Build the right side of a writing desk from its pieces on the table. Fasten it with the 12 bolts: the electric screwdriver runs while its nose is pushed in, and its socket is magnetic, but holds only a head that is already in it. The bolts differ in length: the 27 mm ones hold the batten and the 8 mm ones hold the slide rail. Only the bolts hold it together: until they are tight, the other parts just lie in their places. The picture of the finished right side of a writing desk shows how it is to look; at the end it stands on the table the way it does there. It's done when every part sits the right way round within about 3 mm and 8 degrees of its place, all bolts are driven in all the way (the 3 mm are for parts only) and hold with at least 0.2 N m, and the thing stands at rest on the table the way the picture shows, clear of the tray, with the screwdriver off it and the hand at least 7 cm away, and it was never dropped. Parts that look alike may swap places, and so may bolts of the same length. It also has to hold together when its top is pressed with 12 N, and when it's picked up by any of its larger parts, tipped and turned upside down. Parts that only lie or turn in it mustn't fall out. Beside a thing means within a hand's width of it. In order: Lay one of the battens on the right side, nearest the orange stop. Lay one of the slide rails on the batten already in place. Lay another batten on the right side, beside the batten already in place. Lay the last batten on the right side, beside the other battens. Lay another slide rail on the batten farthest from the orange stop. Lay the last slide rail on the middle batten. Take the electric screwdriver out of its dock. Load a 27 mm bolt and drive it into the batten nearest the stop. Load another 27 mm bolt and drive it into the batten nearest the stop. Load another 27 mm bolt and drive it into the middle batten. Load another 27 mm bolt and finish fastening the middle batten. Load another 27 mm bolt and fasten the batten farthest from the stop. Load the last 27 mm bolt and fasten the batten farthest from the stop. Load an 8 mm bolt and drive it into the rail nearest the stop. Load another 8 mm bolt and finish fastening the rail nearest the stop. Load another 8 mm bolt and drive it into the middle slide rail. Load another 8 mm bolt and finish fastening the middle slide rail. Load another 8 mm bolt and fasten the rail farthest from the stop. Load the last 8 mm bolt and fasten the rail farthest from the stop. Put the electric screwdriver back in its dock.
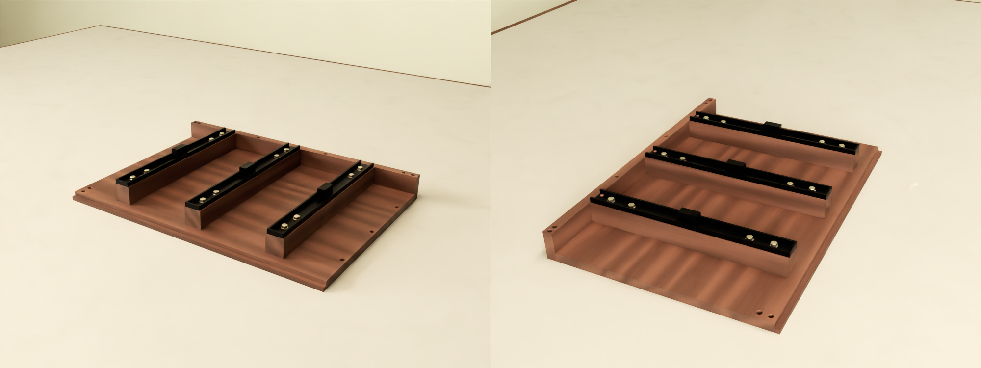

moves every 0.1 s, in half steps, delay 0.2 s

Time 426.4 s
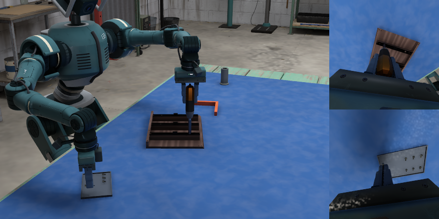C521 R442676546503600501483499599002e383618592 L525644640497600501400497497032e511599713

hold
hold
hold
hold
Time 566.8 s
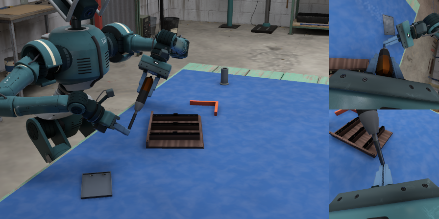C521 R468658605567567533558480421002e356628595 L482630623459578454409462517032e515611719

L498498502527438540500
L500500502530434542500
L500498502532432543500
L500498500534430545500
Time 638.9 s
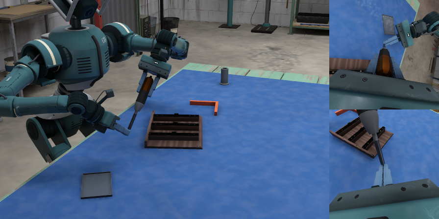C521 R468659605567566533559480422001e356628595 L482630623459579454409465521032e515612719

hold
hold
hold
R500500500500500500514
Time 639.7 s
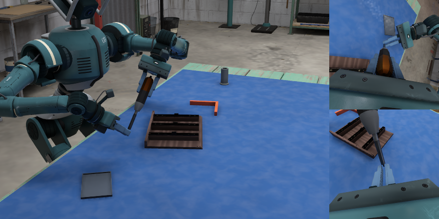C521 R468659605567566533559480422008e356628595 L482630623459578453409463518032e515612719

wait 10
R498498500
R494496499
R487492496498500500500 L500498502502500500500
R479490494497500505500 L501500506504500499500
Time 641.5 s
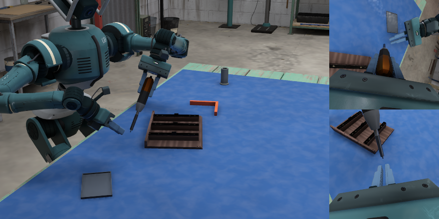C521 R461657603562573530561480423008e353625596 L483631625463583459407466514032e515610719

R406496482468492552500 L522514555544492470500
R404496484468492552500 L519514551542492470500
R410496487472492550500 L515514540534494476500
R421496489475492545500 L511512529524496484500
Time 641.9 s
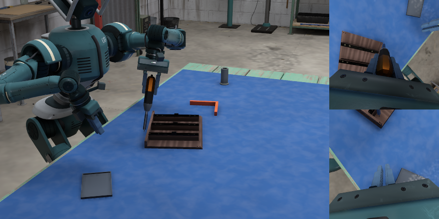C521 R442656600530594516571489430008e351620596 L488634636484598485401484501031e512601716

R442496492482494534500 L507512517513498492500
R463496496489496520500 L503512506506500497500
R481500497496498511500 L500510500
R494500499 L500506498
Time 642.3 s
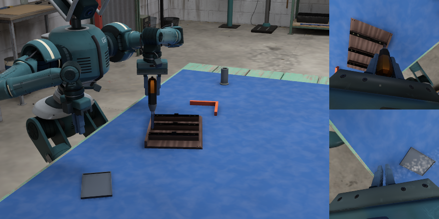C521 R427655598502600501576499435008e352618595 L490637642495600501400495497032e509598713

L500502500500500498500
hold
hold
hold
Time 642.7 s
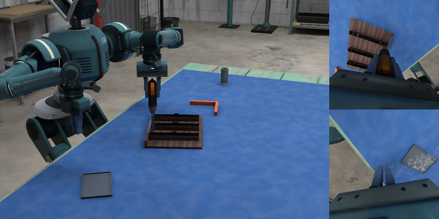C521 R426655598499600499576501435008e352618595 L490639642496600501400496497032e509598712

hold
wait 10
L498502502
L498506502
L500508500
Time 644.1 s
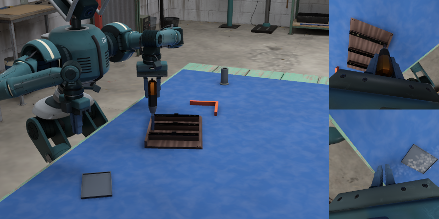C521 R426655598499600500576501435008e352618595 L490639642496600501400496497032e509598712

L500508500
L498508502
L498506502
hold
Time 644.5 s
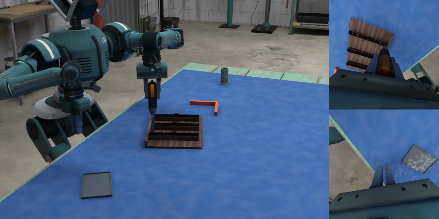C521 R426655598499600500576501435008e352618595 L490641642496600501400496497032e509599713

L500500500
hold
hold
hold
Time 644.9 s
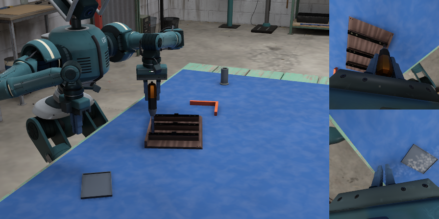C521 R426655598499600500576501435008e352618595 L490642642496600501400496497032e510600713

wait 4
L498498502
hold
L498500502
hold
L498502500
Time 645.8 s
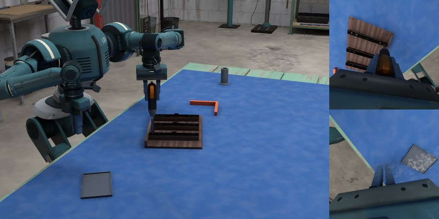C521 R426655598499600500576501435008e352618595 L489642642496600501400496497032e510600713

L498502500502500502500
hold
hold
hold
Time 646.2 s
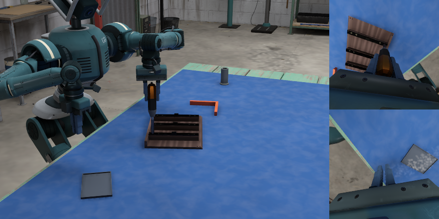C521 R426655598499600500576501435008e352618595 L489642642496600501400496497032e510600713

hold
hold
hold
hold
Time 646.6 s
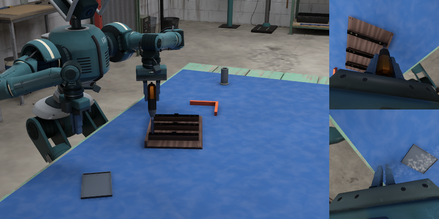C521 R426655598499600500576501435008e352618595 L489642642496600501400497497032e510600713

L504500499
L506502497
L500500498
L494500499
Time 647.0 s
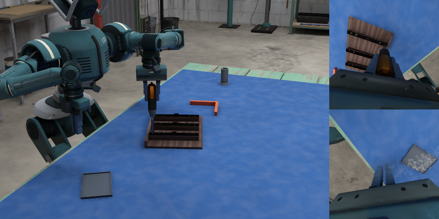C521 R426655598499600500576501435008e352618595 L489642642496600501400496497032e510600713

L498502502
L505500503
L502500500
L497502494
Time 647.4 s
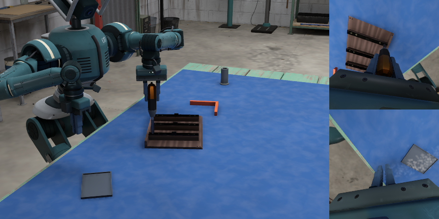C521 R426655598499600500576501435008e352618595 L489642642496600501400496497032e510600713

L498500500
L501500506
hold
L500502500
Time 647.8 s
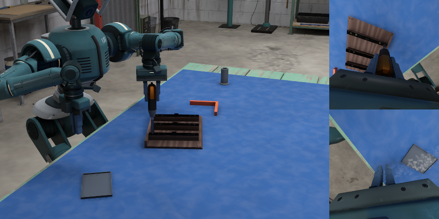C521 R426655598499600500576501435008e352618595 L489642642496600502400496497032e509600712

L500502498
hold
hold
hold
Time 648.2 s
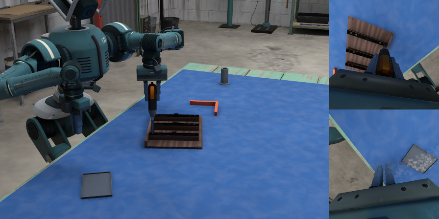C521 R426655598499600500576501435008e352618595 L489642642496600501400496497032e510600713

hold
L500500500
L500500502
L501500506
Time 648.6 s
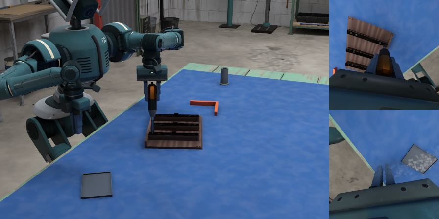C521 R426655598499600500576501435008e352618595 L490642642496600501400496497032e510600713

L502500502
L501500494
L497500494
L494500503
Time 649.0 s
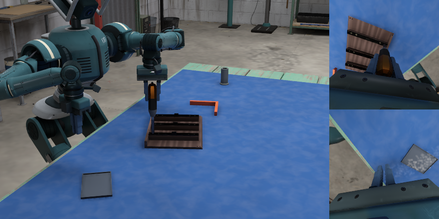C521 R426655598499600500576501435008e352618595 L490642642495600501400495497032e510601713

L499500506
L504500499
L503500495
L494500499
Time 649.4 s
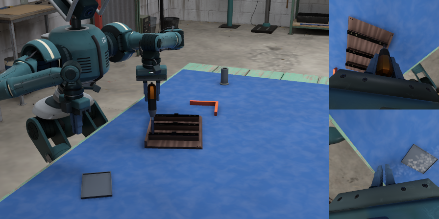C521 R426655598499600500576501435008e352618595 L489643642496600501400496497032e510600713

L492500503
L498500502
hold
L502502500
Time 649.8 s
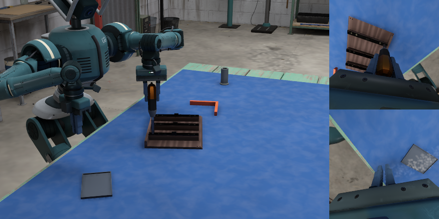C521 R426655598499600500576501435008e352618595 L489643642497600501400497497032e510600713

hold
hold
hold
hold
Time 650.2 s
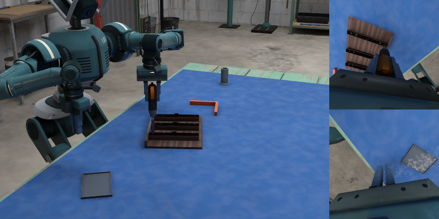C521 R426655598499600500576501435008e352618595 L490643642496600501400496497032e510600713

hold
L498506500
L498508500
hold
